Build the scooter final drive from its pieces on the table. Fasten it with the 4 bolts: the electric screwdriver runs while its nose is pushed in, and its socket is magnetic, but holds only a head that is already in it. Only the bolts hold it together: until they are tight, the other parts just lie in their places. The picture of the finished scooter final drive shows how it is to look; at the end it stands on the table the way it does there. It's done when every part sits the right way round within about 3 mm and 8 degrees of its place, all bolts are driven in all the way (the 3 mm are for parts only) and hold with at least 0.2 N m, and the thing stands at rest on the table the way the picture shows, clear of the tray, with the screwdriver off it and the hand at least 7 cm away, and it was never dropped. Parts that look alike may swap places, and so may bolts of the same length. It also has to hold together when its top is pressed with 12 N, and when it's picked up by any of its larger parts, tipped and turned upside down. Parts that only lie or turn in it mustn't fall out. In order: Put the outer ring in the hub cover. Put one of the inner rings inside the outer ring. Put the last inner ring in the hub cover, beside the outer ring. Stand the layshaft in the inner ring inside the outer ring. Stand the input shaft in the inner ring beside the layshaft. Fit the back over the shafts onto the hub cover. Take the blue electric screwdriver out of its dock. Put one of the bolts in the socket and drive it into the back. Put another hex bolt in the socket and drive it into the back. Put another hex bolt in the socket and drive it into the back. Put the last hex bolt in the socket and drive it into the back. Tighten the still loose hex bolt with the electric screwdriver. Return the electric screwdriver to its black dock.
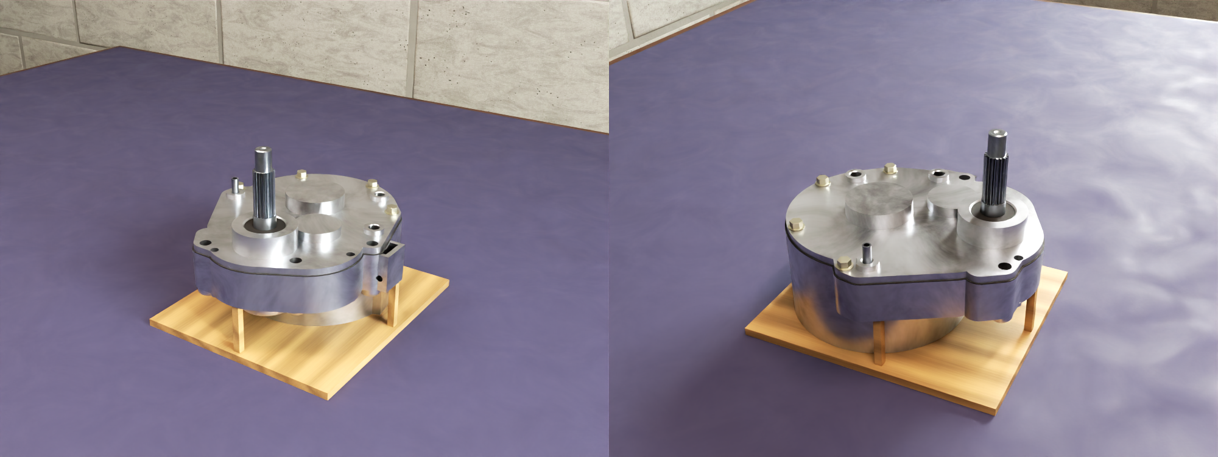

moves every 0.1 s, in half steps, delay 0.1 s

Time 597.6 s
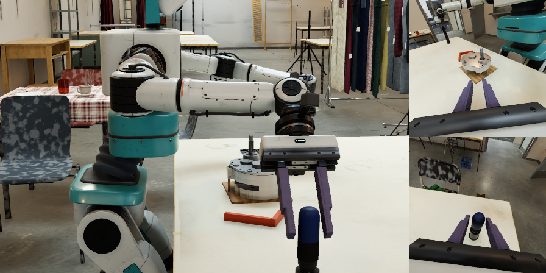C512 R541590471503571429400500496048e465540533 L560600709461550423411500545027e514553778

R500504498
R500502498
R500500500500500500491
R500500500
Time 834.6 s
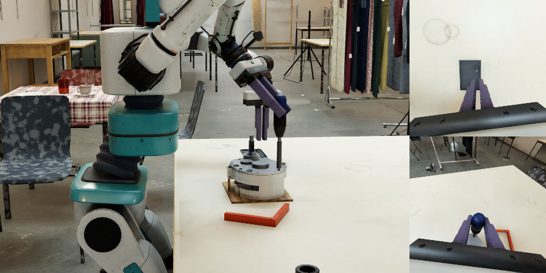C512 R553570643563570466453500412034e516482603 L548618771500600500597500526010e484527802

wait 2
R500502500
hold
R500504500
hold
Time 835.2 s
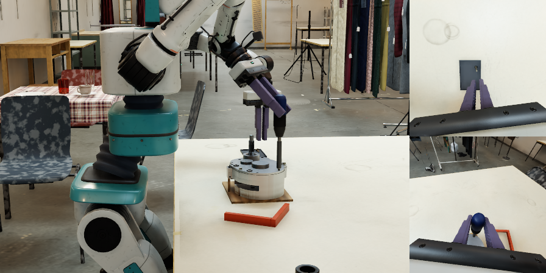C512 R553570643563570466453500412034e516482603 L548618771500600500597500526010e484527802

R502504500
hold
hold
R500504500
R500504498
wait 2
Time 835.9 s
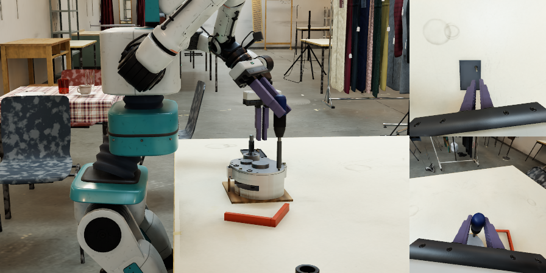C512 R553570643563570466453500412034e516482603 L548618771500600500597500526010e484527802

R500506500
hold
hold
hold
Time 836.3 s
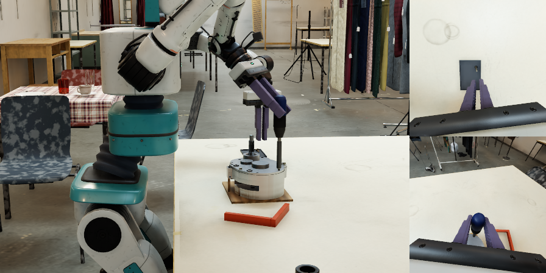C512 R553571643563570466453500412034e516482603 L548618771500600500597500526010e484527802

R502506500
hold
R500508500
hold
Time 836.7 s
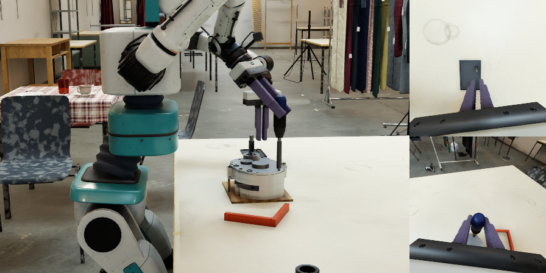C512 R553571643563570466453499412034e516482603 L548618771500600500597500526010e484527802

hold
hold
hold
hold
